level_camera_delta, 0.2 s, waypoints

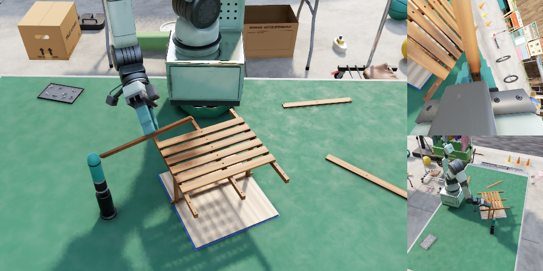R -133 668 734, 33 49 -81, -26 -77 -58, 23. Camera 910, 0 68 73, 100 0 0

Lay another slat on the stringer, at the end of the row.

R515502506503492516477
